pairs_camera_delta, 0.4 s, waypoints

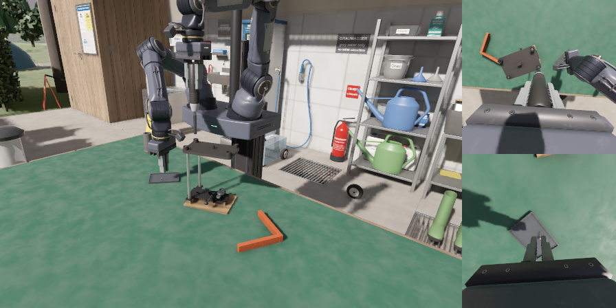R -256 56 1049, -3 93 38, -39 34 -86, 9. L -115 -216 846, -3 93 37, -75 -26 61, 33. Base. Camera 501, 3 -93 -37

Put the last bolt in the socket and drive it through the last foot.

R: position x=-1 y=+35 z=+13 grip=+1 | L: position x=+0 y=-1 z=+0 grip=-32 | base forward=+0 left=+0 turn_left=+0.0
